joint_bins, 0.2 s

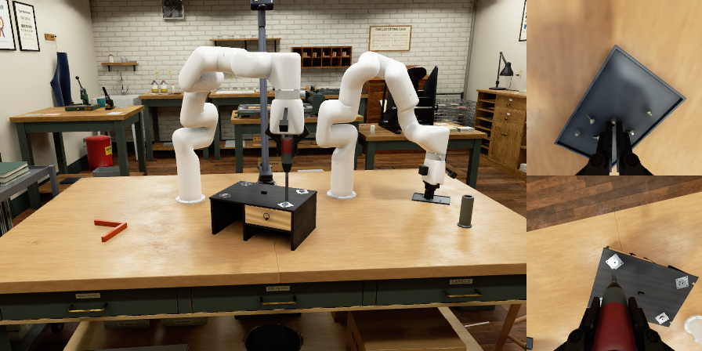R joints 40 25 -1 70 0 86 51, 522 42 319, 1 -1 -100, -20 -98 1, 36. L joints -12 14 -62 147 27 33 0, 147 682 29, 1 -7 -100, 99 12 0, 5. Camera 1756 -84 585, -96 4 -27, 5 100 -1

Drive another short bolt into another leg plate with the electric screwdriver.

127 128 128 129 128 128 127 0 127 128 128 126 128 130 128 0
